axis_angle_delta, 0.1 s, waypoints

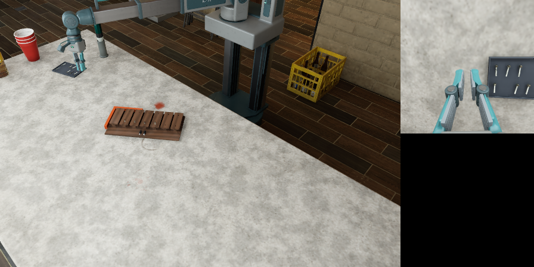R 853 -299 59, 12 14 -98, 34 -94 -9, 10. Base. Camera 1465 1122 936, -52 -51 -68, -70 72 0

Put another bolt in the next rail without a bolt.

position: 0.1 -4.7 -0.5; rotation: -0.60 0.76 -0.24 6.1
base: 0.0 -0.1 0.0
